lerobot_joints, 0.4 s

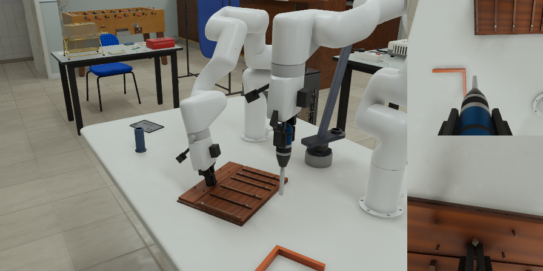R joints 45 22 -13 123 30 40 64, 452 -39 43, -13 20 -97, -82 -57 0, 2. L joints 4 -21 1 123 0 78 -61, 431 297 319, -1 0 -100, -91 -41 0, 37. Camera 1018 978 688, -44 -81 -39, -88 48 -3
{"right_j1.pos": 45.1, "right_j2.pos": 21.8, "right_j3.pos": -13.2, "right_j4.pos": 122.8, "right_j5.pos": 29.9, "right_j6.pos": 40.1, "right_j7.pos": 64.2, "right_grip.pos": 3, "left_j1.pos": 3.9, "left_j2.pos": -20.8, "left_j3.pos": 0.9, "left_j4.pos": 122.7, "left_j5.pos": 0.3, "left_j6.pos": 78.2, "left_j7.pos": -61.0, "left_grip.pos": 42}

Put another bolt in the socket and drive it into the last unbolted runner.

{"right_j1.pos": 45.2, "right_j2.pos": 21.4, "right_j3.pos": -13.3, "right_j4.pos": 122.8, "right_j5.pos": 29.6, "right_j6.pos": 40.5, "right_j7.pos": 64.4, "right_grip.pos": 0, "left_j1.pos": 3.9, "left_j2.pos": -20.8, "left_j3.pos": 1.0, "left_j4.pos": 122.5, "left_j5.pos": 0.2, "left_j6.pos": 78.4, "left_j7.pos": -60.9, "left_grip.pos": 31}
